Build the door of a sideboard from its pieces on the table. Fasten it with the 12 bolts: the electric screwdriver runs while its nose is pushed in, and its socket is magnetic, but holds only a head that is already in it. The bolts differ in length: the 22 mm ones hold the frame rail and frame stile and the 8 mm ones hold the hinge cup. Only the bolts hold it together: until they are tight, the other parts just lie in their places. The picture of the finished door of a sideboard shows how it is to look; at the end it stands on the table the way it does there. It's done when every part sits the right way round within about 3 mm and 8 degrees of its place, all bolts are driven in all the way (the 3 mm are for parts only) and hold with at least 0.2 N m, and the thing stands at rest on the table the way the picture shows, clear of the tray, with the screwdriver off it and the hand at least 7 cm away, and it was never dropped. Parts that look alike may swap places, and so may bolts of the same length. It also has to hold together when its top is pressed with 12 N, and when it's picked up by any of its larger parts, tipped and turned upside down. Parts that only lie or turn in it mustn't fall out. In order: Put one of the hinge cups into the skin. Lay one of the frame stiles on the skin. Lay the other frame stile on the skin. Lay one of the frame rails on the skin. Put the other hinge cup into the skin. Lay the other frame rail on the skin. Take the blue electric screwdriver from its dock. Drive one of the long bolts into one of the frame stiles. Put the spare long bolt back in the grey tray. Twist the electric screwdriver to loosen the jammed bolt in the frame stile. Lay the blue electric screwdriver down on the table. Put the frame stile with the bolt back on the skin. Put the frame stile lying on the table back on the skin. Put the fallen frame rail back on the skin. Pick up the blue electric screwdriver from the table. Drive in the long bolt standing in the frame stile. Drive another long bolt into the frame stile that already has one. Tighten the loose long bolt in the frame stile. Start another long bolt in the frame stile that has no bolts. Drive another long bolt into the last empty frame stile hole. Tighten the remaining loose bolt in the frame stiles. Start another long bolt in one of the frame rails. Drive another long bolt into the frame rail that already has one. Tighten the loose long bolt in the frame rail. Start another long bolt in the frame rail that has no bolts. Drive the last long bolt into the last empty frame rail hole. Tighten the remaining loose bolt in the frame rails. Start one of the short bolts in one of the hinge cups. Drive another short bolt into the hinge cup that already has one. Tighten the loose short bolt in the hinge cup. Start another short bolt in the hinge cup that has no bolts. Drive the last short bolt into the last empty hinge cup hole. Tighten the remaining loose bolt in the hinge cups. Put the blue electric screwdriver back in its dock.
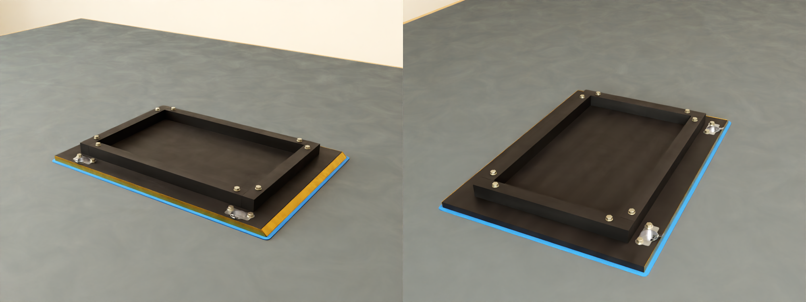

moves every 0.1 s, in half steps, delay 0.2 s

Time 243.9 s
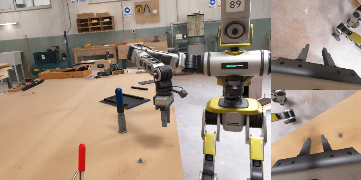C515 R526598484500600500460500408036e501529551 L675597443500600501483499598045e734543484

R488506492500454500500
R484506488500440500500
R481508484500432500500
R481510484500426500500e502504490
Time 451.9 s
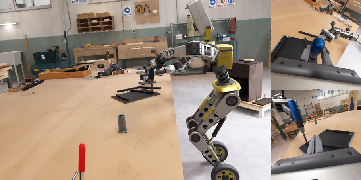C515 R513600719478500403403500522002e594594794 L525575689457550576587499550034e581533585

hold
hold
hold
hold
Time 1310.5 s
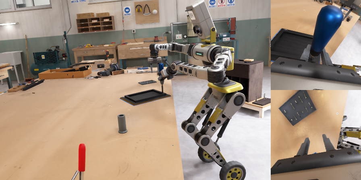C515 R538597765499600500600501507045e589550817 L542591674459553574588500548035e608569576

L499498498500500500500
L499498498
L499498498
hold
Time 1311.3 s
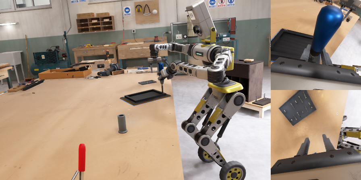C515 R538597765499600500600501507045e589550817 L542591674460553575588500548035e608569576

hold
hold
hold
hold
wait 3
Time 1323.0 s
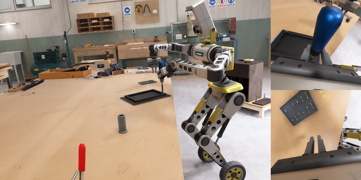C515 R536599766499600500599501510013e589550817 L542588674459553574588500548035e607568576

R450548552502476499500 L500464500
R454550548500478500500 L500472500
R460550540500482500500 L500482500
R473546526500488500500 L500490500
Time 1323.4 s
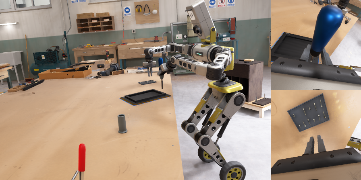C515 R528607775500600500597500524013e587551816 L542582674459553574588500548035e606565576

R486540515501494502500
R495530507501498502500
R500518503
R500508500
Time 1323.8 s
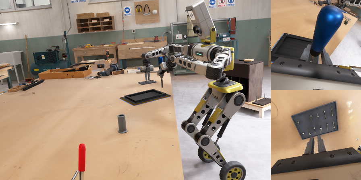C515 R522617781500600500594500533013e585552815 L542579674459553574588500548035e606564576

R500502500
hold
hold
hold
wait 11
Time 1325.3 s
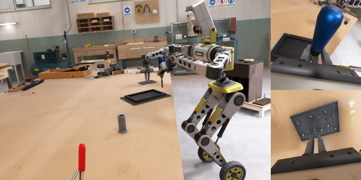C515 R521619781500600500594500533013e584553815 L542579674459553574588500548035e606564576

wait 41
R500502503
R498506507
R496512514
R496518517
R499518514
R499514508
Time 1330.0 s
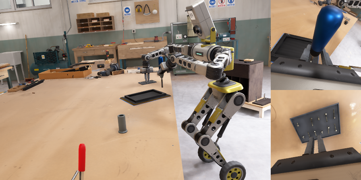C515 R521621783500600500594500533013e584553815 L542579674459553574588500548035e606564576

R500510503
R500510500
R500508500
hold
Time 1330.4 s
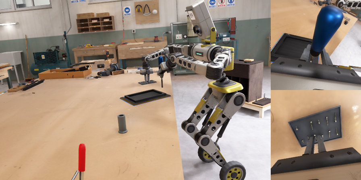C515 R521623785500600500594500533013e584554815 L542579674459553574588500548035e606564576

R500504500
R500504500500500500497
hold
R500504500500500500497
hold
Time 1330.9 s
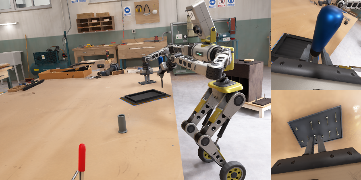C515 R521624784500600500594500533009e584554815 L542579674459553574588500548035e606564576

R501504502500500500497
hold
hold
R500504500500500500507
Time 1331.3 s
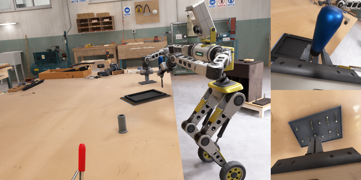C515 R521624784500600500594500533002e584554815 L542579674459553574588500548035e606564576

hold
hold
R501504502502500499507
hold
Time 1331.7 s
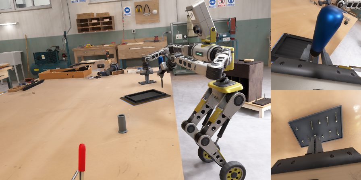C515 R520624784500600500594500533002e584554815 L542579674459553574588500548035e606564576

hold
R501504502500500500500
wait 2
R501502502 L497498500500496500500
R500492500 L489492502500490500500
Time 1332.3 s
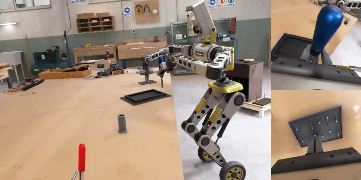C515 R520624784500600500594500533002e584554815 L542579674459553574588500548035e606564576

R502478499 L474482504499480498500
R500458497498498501500 L454470505497464497500
R499448490494492500500 L439458506497448497500
R496452471489478499500 L426448506497438500500e433458550
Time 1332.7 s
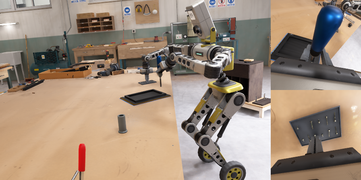C515 R521621784500600500594500533002e585554815 L538577674452554569582500557035e604563577

R495464451482464500500 L417442505498434501500
R495480430473450502500 L419444504501434504500
R496490416467440505500 L430456502502442506500
R495494409463434509500 L449474499504456507500
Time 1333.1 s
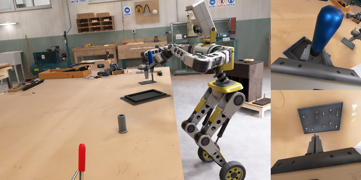C515 R520612777501600490586505551002e584552815 L522567676428556541549500587035e590555587

R494494407461434513500 L469490498502472506500
R494492407460436518500e480500489 L485502497501486502500
R497492408460438524500 L494504500
R497490408458440528500
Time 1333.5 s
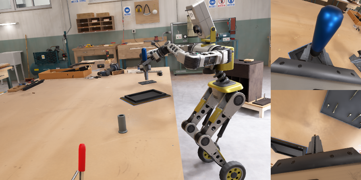C515 R519611758505594465552528581002e580553812 L512562676417552520523500597035e581552599

R494492407458442531500 L502502499498500501500
R492490409459444535500
R492492409460448540500
R494488410459452544500
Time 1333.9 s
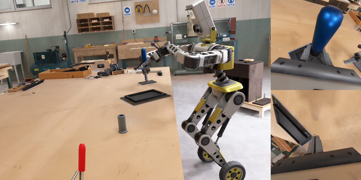C515 R518609738508580441506559581002e575554809 L512563676417553519522500598035e580551599

R494486410457454545500e475524477
R494486410457456548500
R494488410458460552500
R495488412456464554500
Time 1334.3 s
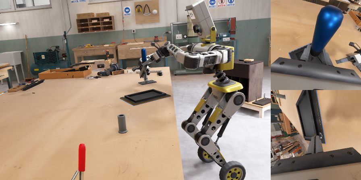C515 R516606718510562422460574554002e570560804 L512563676417553518522500598035e580552599

R495488415456468556500
R493488413456474559500
R492488412456478559500
R492486412456482562500
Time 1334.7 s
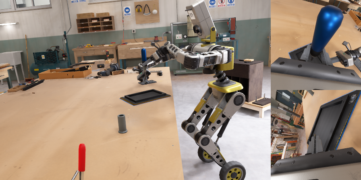C515 R515604699512538408423562516002e564569796 L512563676417553518522500598035e580552599

R493484416457486561500
R494488423459492557500e490558440
R495492436465494549500 Le502494499
R496494456476498534500
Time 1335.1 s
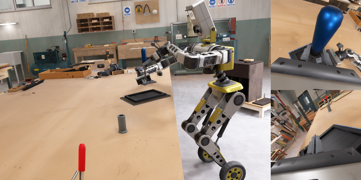C515 R514601681513513402403524491002e561583784 L512563676417553518522500598035e580552599

R497494476487500519500
R499498490495500510500
hold
R502500499500500500500
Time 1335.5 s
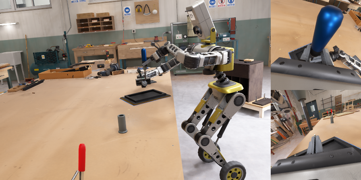C515 R513600673513500401401502487002e560591775 L512563676417553518522500598035e580551599

hold
R501500502
hold
hold
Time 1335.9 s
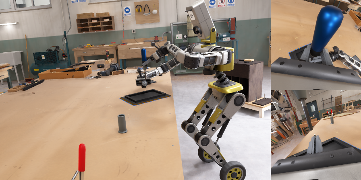C515 R513600672513500401401500487002e560592775 L512563676417553518522500598035e581551599

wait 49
L500500500
L497504497
L496510493
L495516491
L498516494
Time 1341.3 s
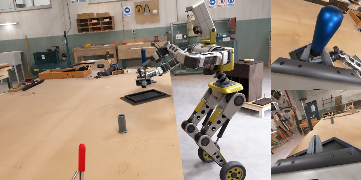C515 R513600673513500401401500487002e560592775 L511564675417553519522500598035e581552599

R500498500 L499514498
L500510500
L501508502
L500506500
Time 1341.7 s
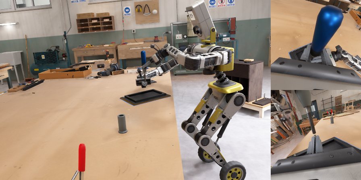C515 R513600673513500401401500487002e560592775 L511567674417553518522500598035e581554598

L500508500
L502508499
L500510497
L500510497
